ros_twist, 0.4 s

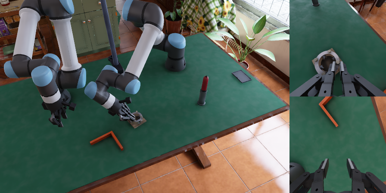R 430 -400 962, 1 0 -100, 87 -50 0, 46. L 443 -62 827, 27 59 -76, 93 -37 4, 11. Camera 1264 -281 1825, -66 25 -71, 38 92 -4

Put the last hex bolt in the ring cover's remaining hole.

right_twist: {linear: {x: 0.000, y: 0.000, z: 0.000}, angular: {x: 0.00, y: 0.00, z: 0.00}}
right_gripper: {position: 0.046}
left_twist: {linear: {x: 0.005, y: -0.003, z: 0.000}, angular: {x: -0.01, y: 0.00, z: 0.00}}
left_gripper: {position: 0.007}
